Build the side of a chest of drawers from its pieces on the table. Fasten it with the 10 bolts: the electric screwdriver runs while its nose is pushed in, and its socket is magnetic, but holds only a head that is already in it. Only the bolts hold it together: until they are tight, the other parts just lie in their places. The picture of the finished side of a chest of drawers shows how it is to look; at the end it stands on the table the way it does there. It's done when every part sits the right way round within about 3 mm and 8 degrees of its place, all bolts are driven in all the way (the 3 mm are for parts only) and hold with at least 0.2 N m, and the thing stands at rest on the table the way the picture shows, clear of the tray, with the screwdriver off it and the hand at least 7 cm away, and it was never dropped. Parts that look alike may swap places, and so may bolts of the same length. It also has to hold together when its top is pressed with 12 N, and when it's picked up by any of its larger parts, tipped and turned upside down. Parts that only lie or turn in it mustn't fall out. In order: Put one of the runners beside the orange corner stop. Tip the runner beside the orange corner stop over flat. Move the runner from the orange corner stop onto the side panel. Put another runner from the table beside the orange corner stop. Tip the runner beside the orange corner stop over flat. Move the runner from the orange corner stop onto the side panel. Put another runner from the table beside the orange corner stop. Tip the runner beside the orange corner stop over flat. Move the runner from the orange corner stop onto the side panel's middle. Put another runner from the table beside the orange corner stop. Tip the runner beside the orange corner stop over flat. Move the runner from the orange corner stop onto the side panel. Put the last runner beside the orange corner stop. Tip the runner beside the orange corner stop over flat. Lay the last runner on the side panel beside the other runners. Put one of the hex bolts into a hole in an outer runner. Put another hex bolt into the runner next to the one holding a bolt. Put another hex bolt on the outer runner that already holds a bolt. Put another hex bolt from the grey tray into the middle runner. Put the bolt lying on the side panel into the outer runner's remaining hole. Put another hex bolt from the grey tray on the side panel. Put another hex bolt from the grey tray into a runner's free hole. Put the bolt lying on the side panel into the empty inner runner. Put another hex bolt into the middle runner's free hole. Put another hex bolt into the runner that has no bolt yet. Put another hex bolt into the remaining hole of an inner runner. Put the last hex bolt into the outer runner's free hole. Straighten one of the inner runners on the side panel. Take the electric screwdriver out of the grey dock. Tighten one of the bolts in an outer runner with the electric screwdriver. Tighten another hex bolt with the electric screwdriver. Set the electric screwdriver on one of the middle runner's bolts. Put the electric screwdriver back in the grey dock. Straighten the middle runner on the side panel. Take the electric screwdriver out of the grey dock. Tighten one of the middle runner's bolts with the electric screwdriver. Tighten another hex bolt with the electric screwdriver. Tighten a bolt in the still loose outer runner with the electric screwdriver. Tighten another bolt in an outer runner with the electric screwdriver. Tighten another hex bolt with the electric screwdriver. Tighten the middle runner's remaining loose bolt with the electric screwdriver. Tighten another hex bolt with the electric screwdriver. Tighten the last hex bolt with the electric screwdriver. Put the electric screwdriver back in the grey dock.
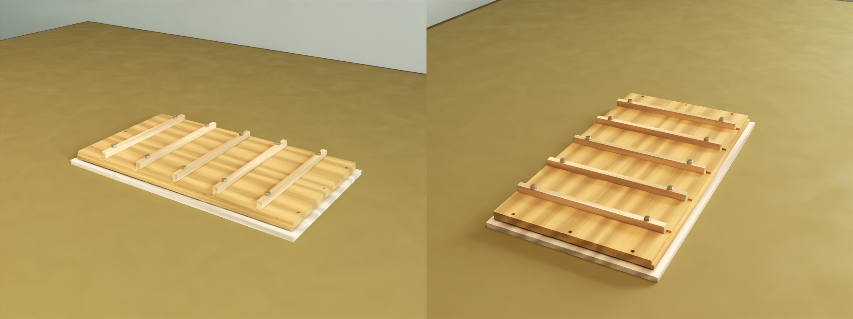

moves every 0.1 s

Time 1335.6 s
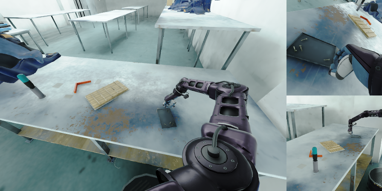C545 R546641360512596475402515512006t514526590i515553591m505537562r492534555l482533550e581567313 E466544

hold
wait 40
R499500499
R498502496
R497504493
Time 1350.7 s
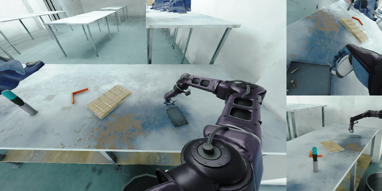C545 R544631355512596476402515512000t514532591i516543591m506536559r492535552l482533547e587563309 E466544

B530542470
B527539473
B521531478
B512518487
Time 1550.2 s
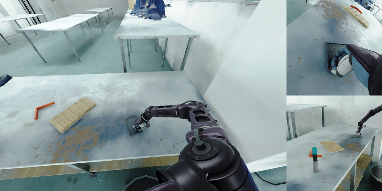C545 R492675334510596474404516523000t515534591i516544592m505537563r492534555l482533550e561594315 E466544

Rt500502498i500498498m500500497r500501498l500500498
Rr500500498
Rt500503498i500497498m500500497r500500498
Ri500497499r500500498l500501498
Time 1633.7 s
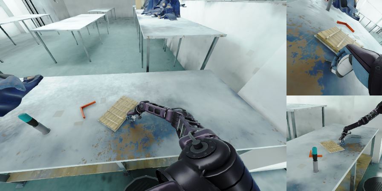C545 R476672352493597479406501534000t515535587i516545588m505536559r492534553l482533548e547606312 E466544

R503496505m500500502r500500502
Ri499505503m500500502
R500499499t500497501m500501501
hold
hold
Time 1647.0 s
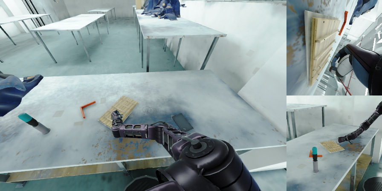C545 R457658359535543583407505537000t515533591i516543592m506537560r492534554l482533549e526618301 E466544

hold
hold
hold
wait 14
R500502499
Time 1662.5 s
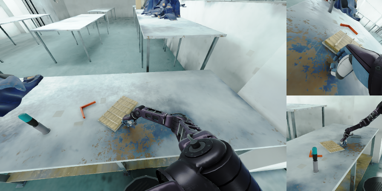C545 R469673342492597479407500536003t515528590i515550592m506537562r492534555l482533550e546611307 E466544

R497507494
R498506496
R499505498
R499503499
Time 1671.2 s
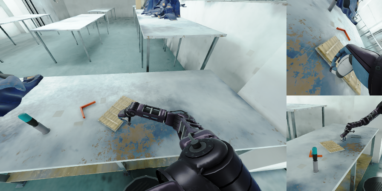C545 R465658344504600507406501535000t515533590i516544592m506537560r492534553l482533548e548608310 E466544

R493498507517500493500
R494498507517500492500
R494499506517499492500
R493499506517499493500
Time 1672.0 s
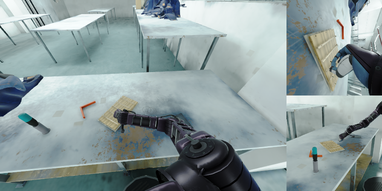C545 R461657352524582552407504535000t515534591i516544592m506537560r492534553l482533548e538613307 E466544

R494500506517500493500
R493501505517500493500
R493502505517500492500
R494501506517499492500
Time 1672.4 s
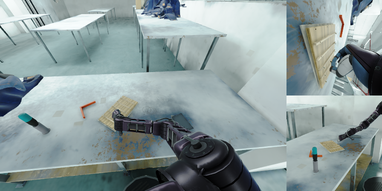C545 R459657355531566568407505536000t515534590i516544592m506537560r492534553l482533548e533616305 E466544

R494501506516499493500
R495502505514499494500
R496504504512500495500
R497505502508500497500
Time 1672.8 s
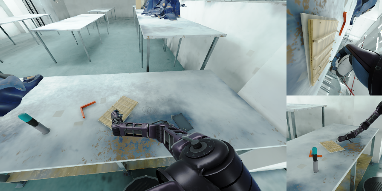C545 R457657358535548580407506537000t515534590i516544592m506537560r492534553l482533548e528617302 E466544

R498505501505500498500
R499503500503499499500
hold
hold
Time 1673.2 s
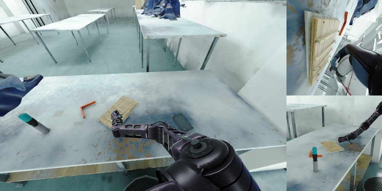C545 R456658359535543583407506536000t515534590i516544592m506537560r492534553l482533548e526618302 E466544

hold
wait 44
R500503499501501499500
R500507499
R500511498502500499500
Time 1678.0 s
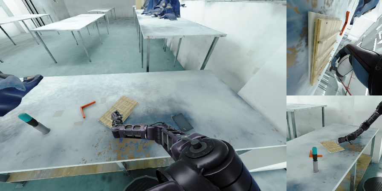C545 R457660359536542583407506537000t515534590i516544592m506537560r492534553l482533548e525618301 E466544

R500512498502499499500
R499512498502499499500
R499510499502500499500
R499507499
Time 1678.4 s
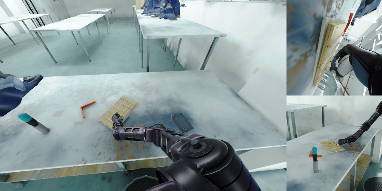C545 R457665358536539584407507537000t515534590i516544592m506537560r492534553l482533548e523619299 E466544

R499504499
hold
R500500500
hold
hold
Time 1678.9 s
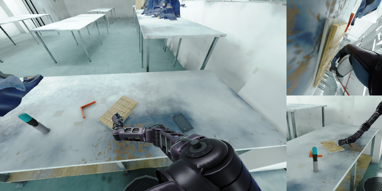C545 R457666359536539584407507537000t515534590i516544592m506537560r492534553l482533548e523620299 E466544

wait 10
R499500499
R498501498
hold
hold
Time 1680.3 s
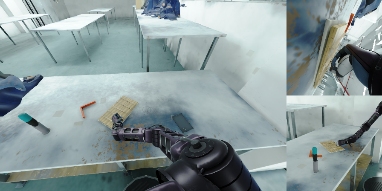C545 R456666358536539584407507537000t515534590i516544592m506537560r492534553l482533548e522620298 E466544

hold
hold
hold
hold
hold
hold
hold
hold
hold
hold
hold
hold
hold
hold
R500499499
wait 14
R500500499
R500501498
R500502498
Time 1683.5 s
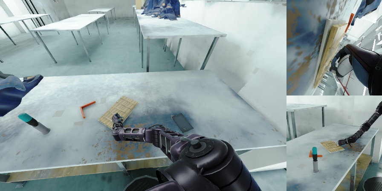C545 R457666358536539584407507537000t515534590i516544592m506537560r492534553l482533548e523620298 E466544

R500501498
Ri500499499
hold
hold
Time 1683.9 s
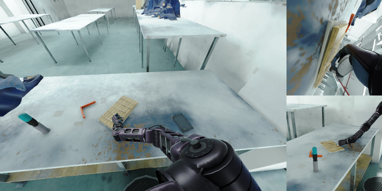C545 R457667358536539584407507537000t515533591i516544592m506537560r492534553l482533548e523620298 E466544

hold
hold
hold
hold
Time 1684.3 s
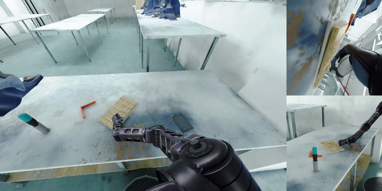C545 R457667358536539584407507537000t515533591i516544591m506537560r492534553l482533548e523620298 E466544

hold
hold
hold
hold
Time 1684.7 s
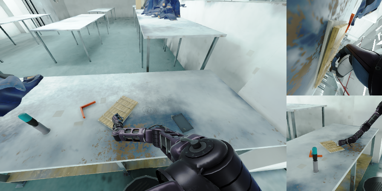C545 R457667358536539584407507537000t515533591i516544591m506537560r492534553l482533548e523620298 E466544

hold
hold
hold
hold
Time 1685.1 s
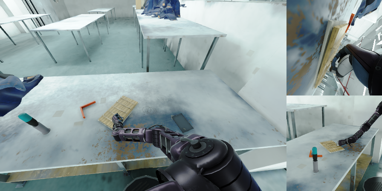C545 R457667358536539584407507537000t515533591i516544591m506537560r492534553l482533548e523620298 E466544

hold
hold
hold
hold
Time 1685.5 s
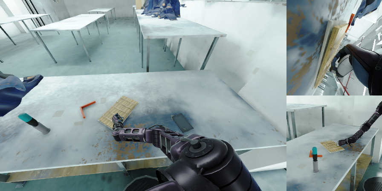C545 R457667358536539584407507537000t515533591i516544591m506537560r492534553l482533548e523620298 E466544

hold
hold
hold
hold
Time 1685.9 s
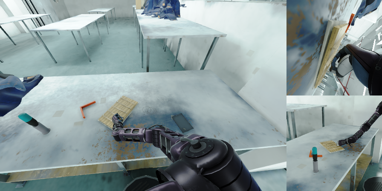C545 R457667358536539584407507537000t515533591i516544591m506537560r492534553l482533548e523620298 E466544

hold
hold
hold
hold
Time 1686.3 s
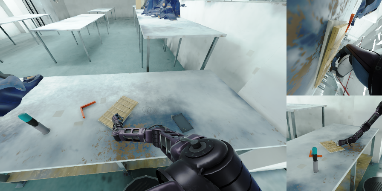C545 R457667358536539584407507537000t515533591i516544592m506537560r492534553l482533548e523620298 E466544

Rt500501499
R499498499
R499496499
R499491500i500499500
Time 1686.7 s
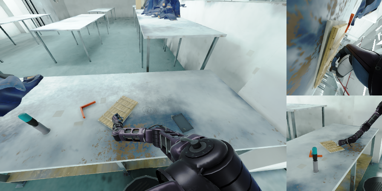C545 R457666358536539584407507537000t515533590i516544591m506537560r492534553l482533548e523620298 E466544

R499486500e505496507
R500484499498500501500
R502484498495500502500
R505487497490501504500
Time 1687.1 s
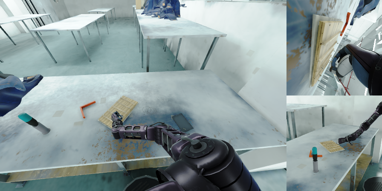C545 R457660358536543583407506537000t515533590i516543592m506537560r492534553l482533548e526618301 E466544

R507492496486501506500
R508497495484500507500
R508499495483500507500
R508499496483500507500
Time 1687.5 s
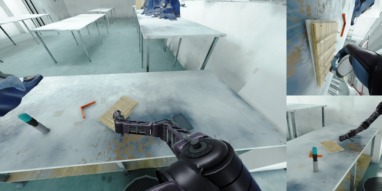C545 R460659356531563571407506536000t515533590i516543592m506537560r492534553l482533548e533616304 E466544

R508498496482500507500
R509498496482501508500
R509499496483501508500
R509500496483500507500
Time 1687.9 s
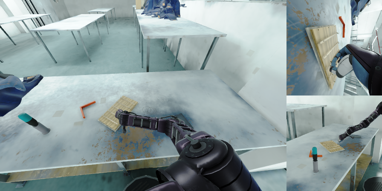C545 R463659354525580555407505535000t515533590i516543592m506537560r492534553l482533548e540613307 E466544

R509500496482500507500
R509500497482500507500
R509500497482501508500
R509500497483501508500e514487508
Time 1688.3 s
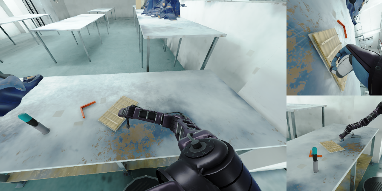C545 R467660352514594530406504534000t515533590i516543592m506537560r492534553l482533548e545609309 E466544

R509499497483500507500
R508499496482500507500
R508500496482500507500
R509501496482500508500
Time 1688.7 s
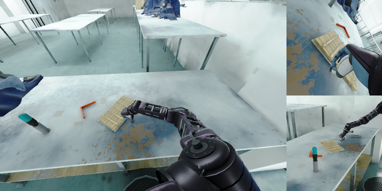C545 R470660350505600505406503534000t515533590i516543592m506537560r492534553l482533548e550605312 E466544

R509502496483500508500
R509503496484501507500
R507505497486501506500
R505511498491500504500
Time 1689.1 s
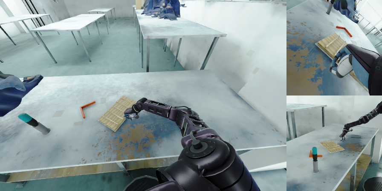C545 R474662348494598482406501534000t515533590i516543592m506537560r492534553l482533548e552604312 E466544

R502516498496500501500i500499499
R500519497498500500500
R500520498
R500519499
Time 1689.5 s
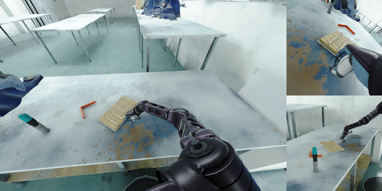C545 R474669348493597478406501534000t515533590i516543591m506537560r492534553l482533548e549607311 E466544

R500517500
R500514500
R500509499
hold
